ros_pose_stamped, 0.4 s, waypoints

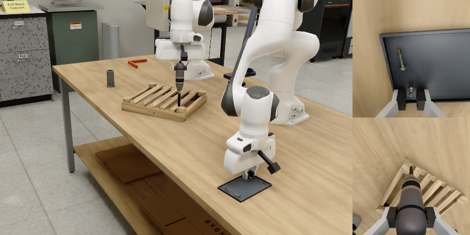R 465 180 239, 1 1 -100, 92 -40 0, 35. L 511 691 16, -1 0 -100, 100 10 -1, 13. Camera 1286 1488 658, -49 -79 -38, -86 52 3
right_pose: {position: {x: 0.4651, y: 0.1805, z: 0.2386}, orientation: {x: -0.837, y: -0.547, z: -0.006, w: 0.002}}
right_gripper: {position: 0.0346}
left_pose: {position: {x: 0.5110, y: 0.6905, z: 0.0160}, orientation: {x: -0.672, y: -0.741, z: 0.003, w: 0.002}}
left_gripper: {position: 0.0133}

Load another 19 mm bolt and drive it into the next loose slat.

right_pose: {position: {x: 0.4646, y: 0.1806, z: 0.2296}, orientation: {x: -0.837, y: -0.547, z: -0.006, w: 0.002}}
right_gripper: {position: 0.0000}
left_pose: {position: {x: 0.5110, y: 0.6905, z: 0.0161}, orientation: {x: -0.672, y: -0.741, z: 0.003, w: 0.003}}
